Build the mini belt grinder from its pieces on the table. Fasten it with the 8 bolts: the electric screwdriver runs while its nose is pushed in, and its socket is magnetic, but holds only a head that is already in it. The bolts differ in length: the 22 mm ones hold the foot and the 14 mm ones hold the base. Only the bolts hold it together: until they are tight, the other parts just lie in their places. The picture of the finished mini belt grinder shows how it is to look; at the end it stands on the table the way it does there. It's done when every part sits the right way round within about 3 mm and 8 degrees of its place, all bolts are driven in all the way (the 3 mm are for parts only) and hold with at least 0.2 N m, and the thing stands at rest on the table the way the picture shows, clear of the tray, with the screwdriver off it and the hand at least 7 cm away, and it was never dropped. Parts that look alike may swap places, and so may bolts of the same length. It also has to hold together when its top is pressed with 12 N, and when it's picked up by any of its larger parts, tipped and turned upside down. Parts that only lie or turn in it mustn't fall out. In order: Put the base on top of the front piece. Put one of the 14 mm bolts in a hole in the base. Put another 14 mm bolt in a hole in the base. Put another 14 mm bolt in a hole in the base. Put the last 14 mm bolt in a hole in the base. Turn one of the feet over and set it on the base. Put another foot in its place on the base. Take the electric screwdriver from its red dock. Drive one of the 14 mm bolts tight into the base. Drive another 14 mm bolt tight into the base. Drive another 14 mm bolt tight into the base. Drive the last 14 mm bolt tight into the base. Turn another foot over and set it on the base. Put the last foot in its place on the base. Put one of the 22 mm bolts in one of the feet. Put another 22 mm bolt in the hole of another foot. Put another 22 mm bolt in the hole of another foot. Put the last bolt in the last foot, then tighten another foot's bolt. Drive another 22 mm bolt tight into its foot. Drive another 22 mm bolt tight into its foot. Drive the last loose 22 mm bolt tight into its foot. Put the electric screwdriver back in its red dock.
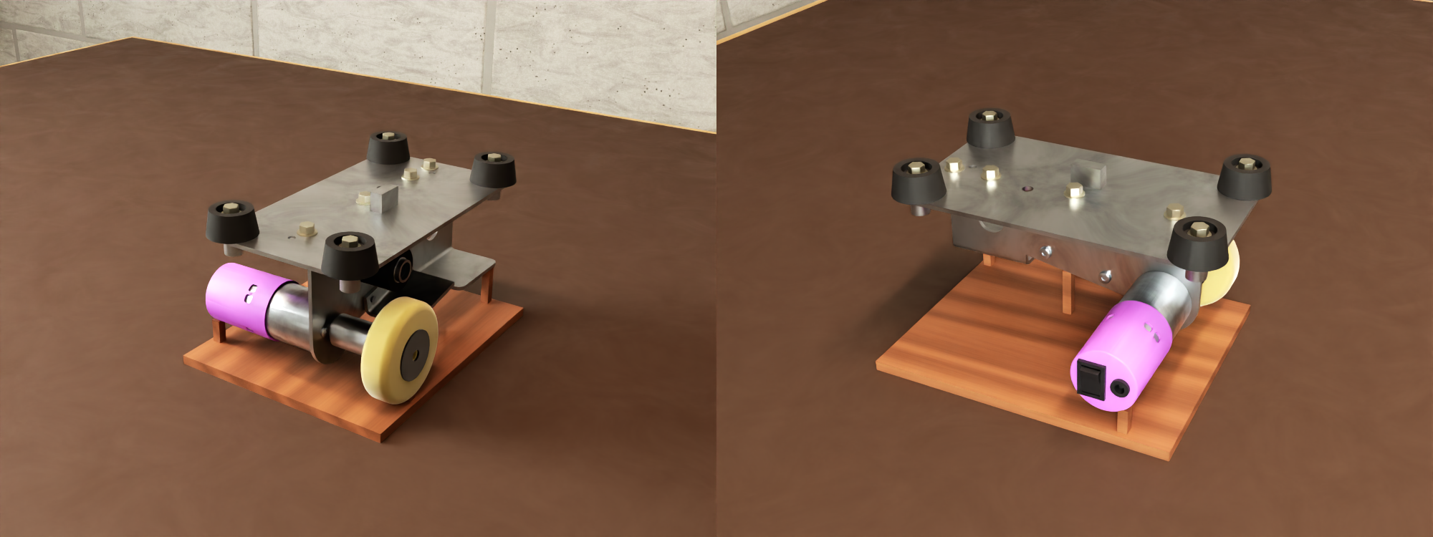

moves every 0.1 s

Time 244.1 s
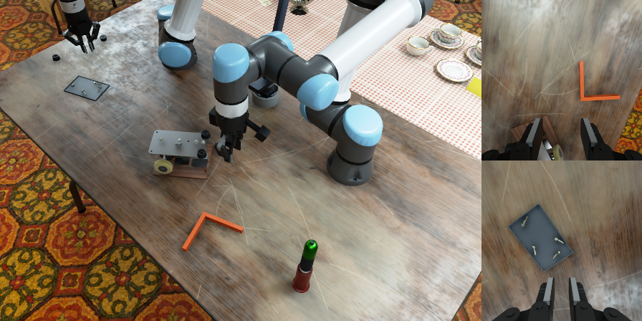C551 R367727562501600499585500553016 L499703418501600500453500412042

L531489458
L531489458
L531491457
L531493456500499500500
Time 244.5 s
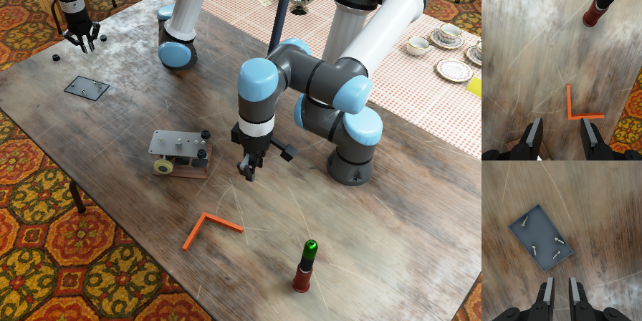C551 R367727562501600499585500553016 L512699400500600500453500412042

L531496457
L532497457499500499504
L532498457
L531500457
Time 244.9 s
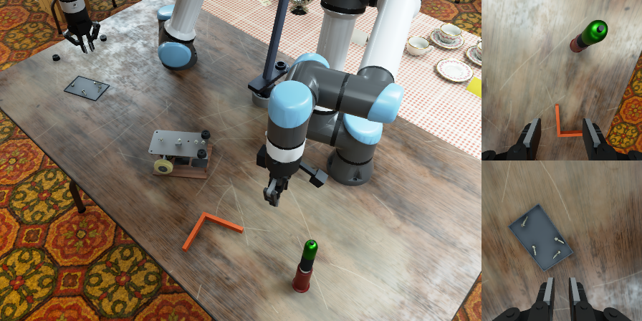C551 R367727562501600499585500553016 L526697381500600500453500412046

L532503457500500499500
L530505460
L528509463
L524513470
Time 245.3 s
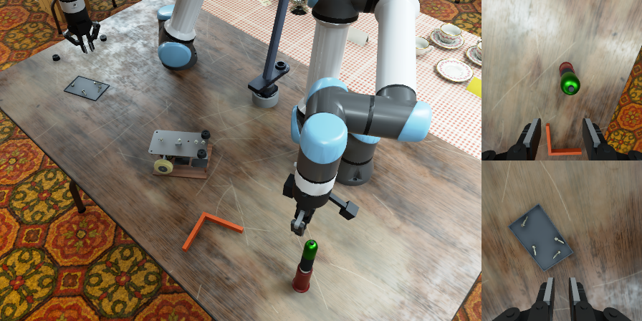C551 R367727562501600499585500553016 L538700364500600501453501412046

L517514479
L510514487
L505512494
L502508498
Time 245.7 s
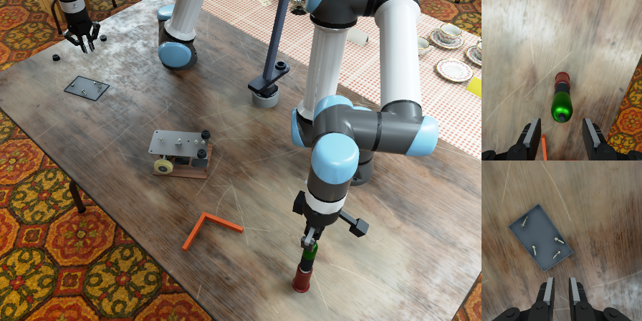C551 R367727562501600499585500553016 L542706359500600501453501412046

L500503499
hold
hold
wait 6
L500502500
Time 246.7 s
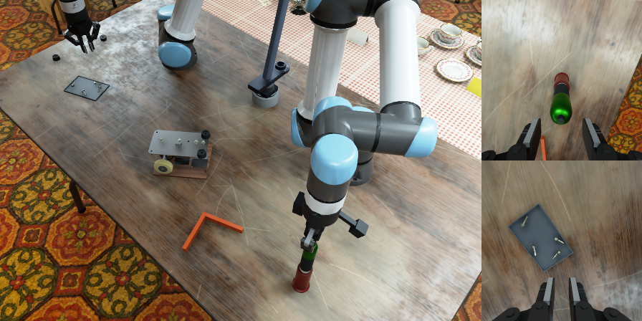C551 R367727562501600500585500553016 L542706359501600500453501412046

L500507500
L500514500
L500524500
L501530500
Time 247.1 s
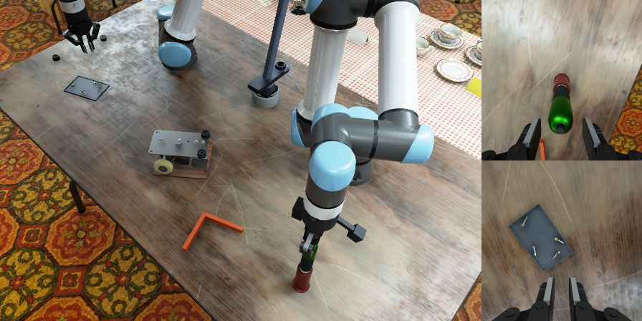C551 R367727562501600500585500553016 L542712359501600501453501412046

L501528501
L500522501
L499517500
L500510500
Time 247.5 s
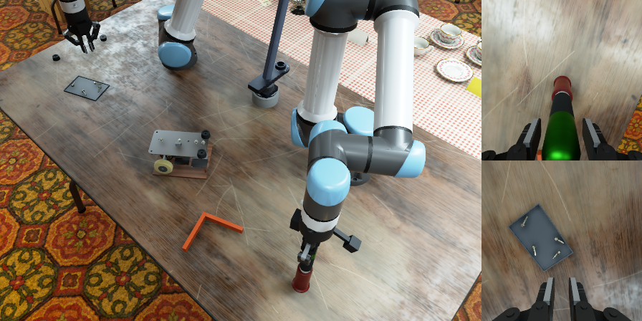C551 R367727562501600500585500553016 L542723359501600501453501412046

L500504500
hold
hold
L500500500500500501460
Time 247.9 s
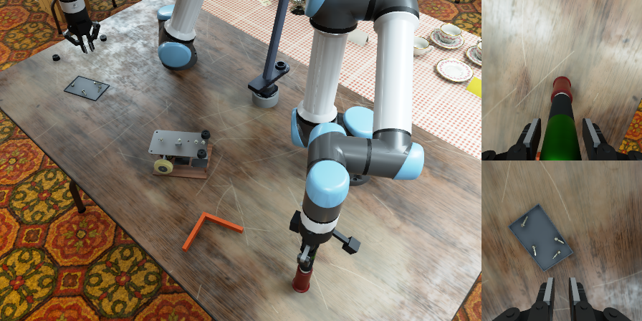C551 R367727562501600500585500553016 L542724359500600500453501412046

L500500500500500501460
L500500500500500500460
hold
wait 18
L500496500
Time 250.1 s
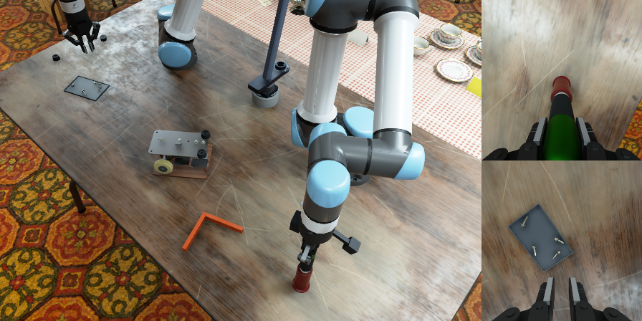C551 R367727562501600500585500553016 L542724359500600500453500412031

L500491500
L500480500
L500469500
L500459500
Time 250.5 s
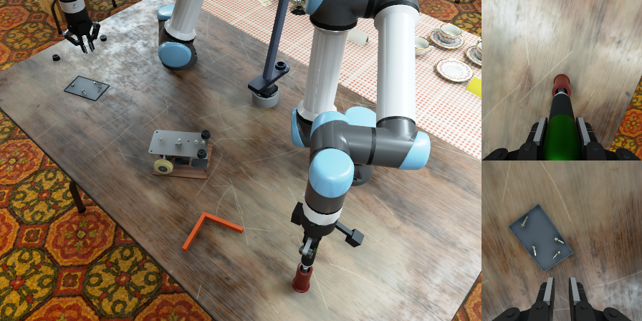C551 R367727562501600500585500553016 L542714359500600500453500412031

L500453500
L500453501
L498459503
L493467511
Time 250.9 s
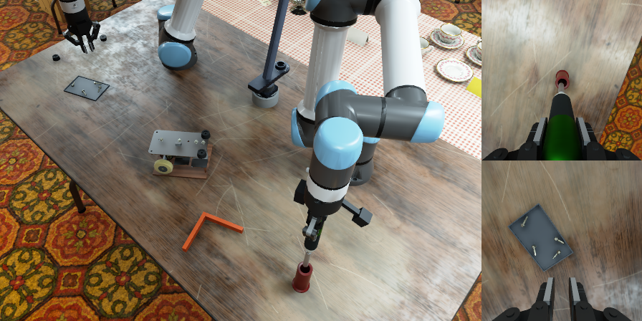C551 R367727562501600500585500553016 L541695361500600500453500412031

L485472522
L478478532
L473483539
L471487543
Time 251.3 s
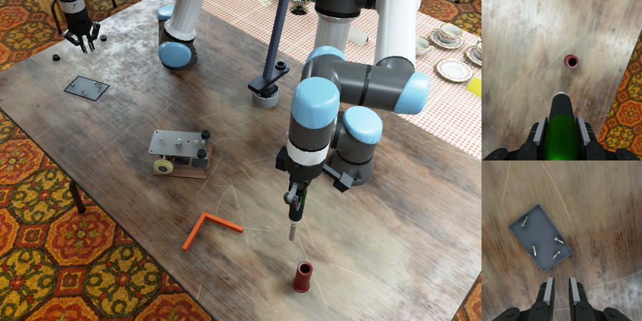C551 R367727562501600500585500553016 L532686376501600500453500412031

L472490543
L472492543
L471494543
L471495544
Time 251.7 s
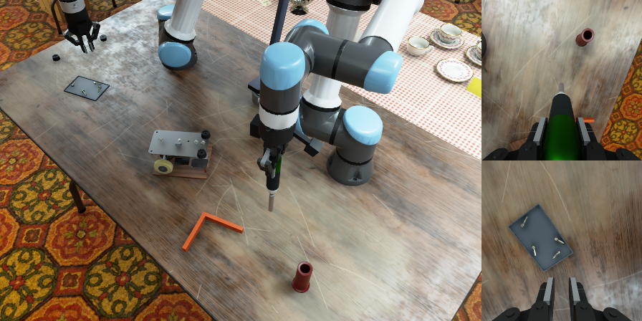C551 R367727562501600500585500553016 L519683395501600500453500412031

L470495544
L471496543
L471498544
L470499545
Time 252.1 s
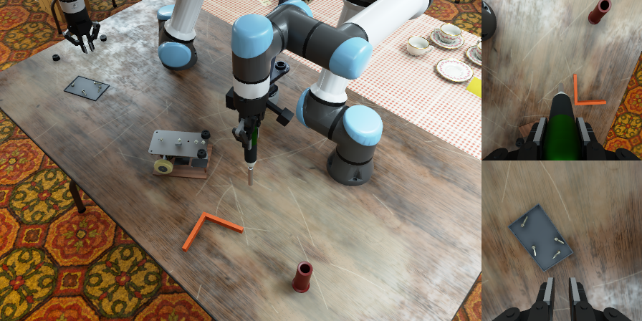C551 R367727562501600500585500553016 L507682415501600500453500412031

L470500544
L469501544
L470502543
L470503543501500502500
